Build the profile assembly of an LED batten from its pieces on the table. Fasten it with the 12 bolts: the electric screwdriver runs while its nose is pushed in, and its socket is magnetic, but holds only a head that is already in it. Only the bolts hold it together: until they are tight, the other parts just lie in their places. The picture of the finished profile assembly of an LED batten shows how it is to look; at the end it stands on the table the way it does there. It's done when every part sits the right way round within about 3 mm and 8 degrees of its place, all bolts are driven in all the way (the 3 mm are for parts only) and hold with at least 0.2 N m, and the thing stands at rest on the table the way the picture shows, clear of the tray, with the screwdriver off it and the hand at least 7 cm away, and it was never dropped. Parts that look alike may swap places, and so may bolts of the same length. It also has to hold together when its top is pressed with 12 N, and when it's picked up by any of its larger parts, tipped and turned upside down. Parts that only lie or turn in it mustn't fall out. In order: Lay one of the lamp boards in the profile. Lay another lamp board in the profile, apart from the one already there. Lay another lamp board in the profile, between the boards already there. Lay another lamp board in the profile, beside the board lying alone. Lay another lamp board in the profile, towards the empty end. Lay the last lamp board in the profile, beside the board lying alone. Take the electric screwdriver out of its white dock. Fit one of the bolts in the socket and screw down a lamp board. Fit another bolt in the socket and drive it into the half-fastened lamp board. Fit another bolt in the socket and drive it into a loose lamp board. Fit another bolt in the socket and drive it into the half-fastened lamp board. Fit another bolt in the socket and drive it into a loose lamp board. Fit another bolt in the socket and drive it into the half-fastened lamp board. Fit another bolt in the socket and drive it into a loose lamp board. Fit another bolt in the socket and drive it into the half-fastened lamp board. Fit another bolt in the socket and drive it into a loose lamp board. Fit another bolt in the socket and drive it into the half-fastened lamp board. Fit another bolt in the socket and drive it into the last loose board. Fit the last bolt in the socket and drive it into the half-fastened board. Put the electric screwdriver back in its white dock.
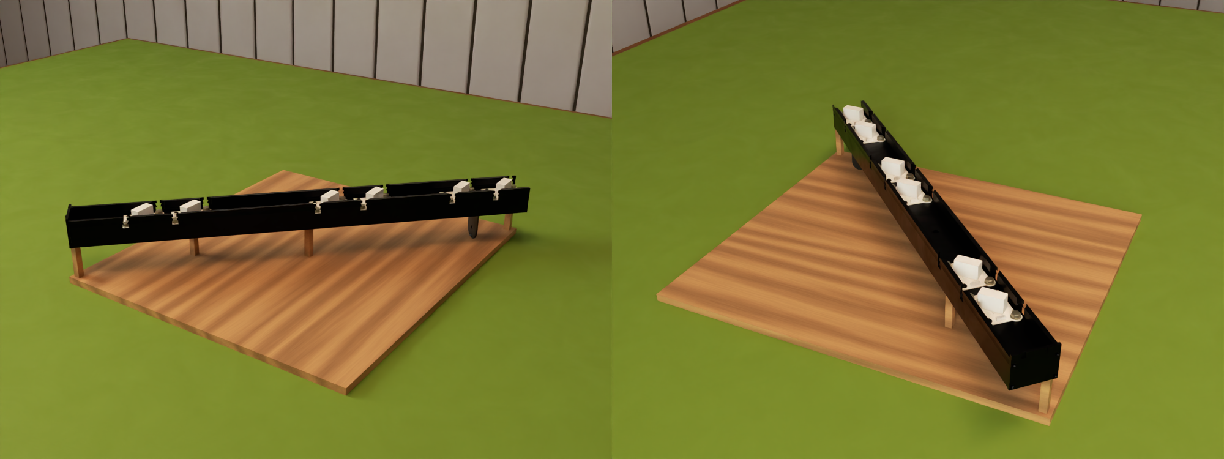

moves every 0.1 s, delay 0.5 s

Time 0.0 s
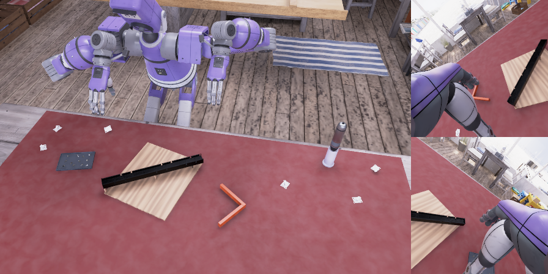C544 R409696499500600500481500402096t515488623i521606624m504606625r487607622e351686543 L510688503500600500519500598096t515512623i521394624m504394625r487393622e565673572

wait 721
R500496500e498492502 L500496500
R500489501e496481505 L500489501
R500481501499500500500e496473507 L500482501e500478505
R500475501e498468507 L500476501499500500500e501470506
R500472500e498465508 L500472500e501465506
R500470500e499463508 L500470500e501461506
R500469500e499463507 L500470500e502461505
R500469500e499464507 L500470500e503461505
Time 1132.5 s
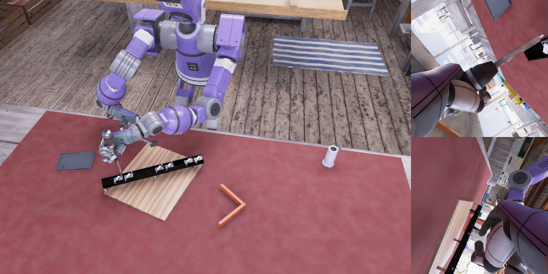C544 R423749507518527405598501519004t518533607i518561608m506544574r490541566e426673526 L412718444465515408593494464000t536437603i520464570m505465569r491468564e504726526

L502500495502500500500
L501502497502500500500
L500504498503500500500e503496496
L500504499r499488490
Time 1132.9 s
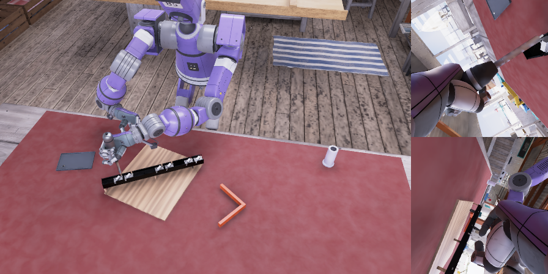C544 R423749507518527405598501519004t518533607i518561608m506544574r490541566e426673526 L413719442464517408593496463000t536437603i520464570m506465569r491468564e506724524

L501504500501500500500e505497497
L501504501
L501503500e505497497
L500502500
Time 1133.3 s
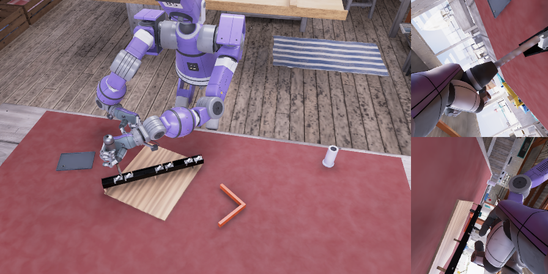C544 R423749507518527405598501519004t518533607i518561608m506544574r490541566e426673526 L414720440464519408593498463000t536437603i520464570m505465569r491469564e507722522

L500501500e505496496
L500501501500500500500
L500501503499500499500e504500499
L499501505498500498500
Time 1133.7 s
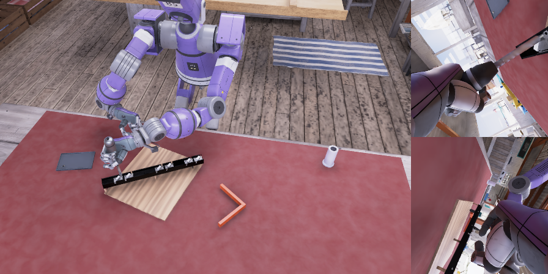C544 R423749507518527405598501519004t518533607i518561608m506544574r490541566e426673526 L414722440464520409593498463000t536437603i520464570m505465569r491469564e508722521

L498500505497500499500
L498499505497500499500
L499499505497500498500
L499499504498500499500
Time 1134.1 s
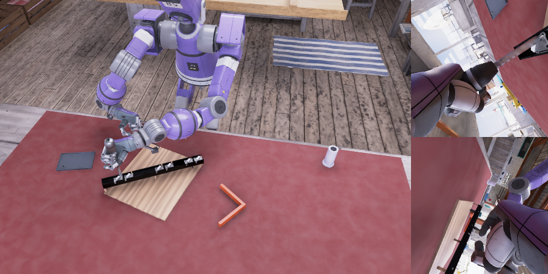C544 R423749507518527405598501519004t518533607i518561608m506544574r490541566e426673526 L414723440464519409593499463000t536437603i520464570m505465569r491469564e510721520

L499500502
L500501501
L500502501
L500504501
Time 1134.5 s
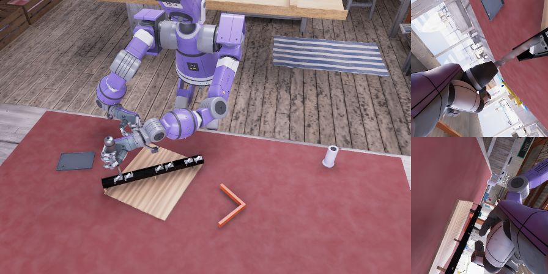C544 R423749507518527405598501519004t518533607i518561608m506544574r490541566e426673526 L413723442465515408593495463000t536437603i520464570m505465569r491469564e511722521

L500499500i502492486
hold
hold
L500499501
hold
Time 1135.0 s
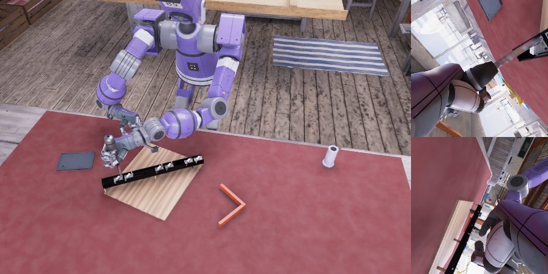C544 R423749507518527405598501519004t518533607i518561608m506544574r490541566e426673526 L413723443465513407593493464000t536437603i520464570m505465569r491468564e511723521

Lm501492489
Lr499488491
hold
hold
hold
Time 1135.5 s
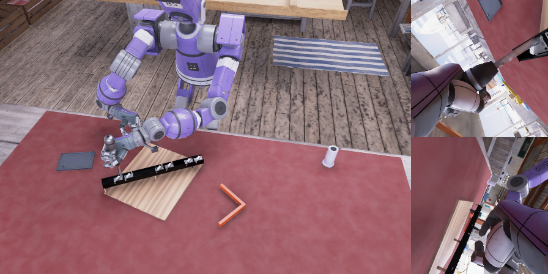C544 R423749507518527405598501519004t518533607i518561608m506544574r490541566e426673526 L413723443465513407593493464000t536437603i520464570m505465569r491469564e511723521

hold
hold
hold
hold
hold
hold
Lr499488490
Lm500492489
hold
hold
hold
hold
hold
Li501492486
hold
hold
hold
hold
Lm500492488
hold
hold
hold
hold
hold
hold
hold
hold
hold
hold
hold
hold
hold
hold
hold
hold
hold
hold
Li502493486
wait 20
Li501492486m501492489
hold
hold
Lr499488489
hold
hold
Lr499488490
hold
hold
hold
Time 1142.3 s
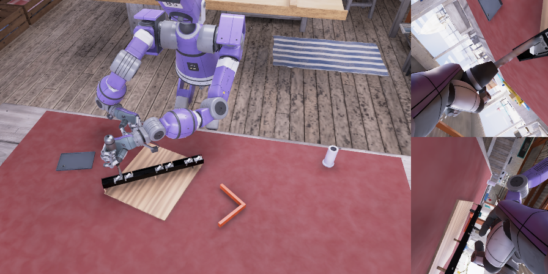C544 R423749507518527405598501519004t518533607i518561608m506544574r490541566e426673526 L413723443465513407593493464000t536437603i520464570m506465569r491469564e511723521

hold
hold
Lm500492488
hold
hold
hold
hold
hold
Lm500492489
hold
Lr499488491
hold
hold
hold
hold
hold
hold
hold
hold
hold
hold
Li502493486
hold
hold
hold
hold
Lr498488490
hold
hold
Lr499488490
hold
hold
hold
hold
hold
hold
hold
hold
hold
hold
hold
Li501492486r499488490
hold
Lm501492489
hold
hold
hold
hold
hold
Lm500492489
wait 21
Li502492486
hold
hold
hold
hold
hold
hold
hold
hold
hold
Lr500488490
hold
hold
hold
hold
Lr499488490
hold
hold
